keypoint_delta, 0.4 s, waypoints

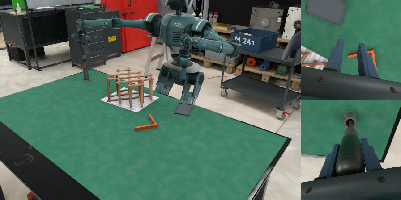R -517 575 2015, -1 100 0, -93 -1 36, 34. L 196 549 1414, 0 100 0, -19 0 -98, 24. Base. Camera 821, 0 44 90, 100 -1 0

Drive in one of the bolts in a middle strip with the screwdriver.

R514448482467499512531500488 L500500500 B500500500
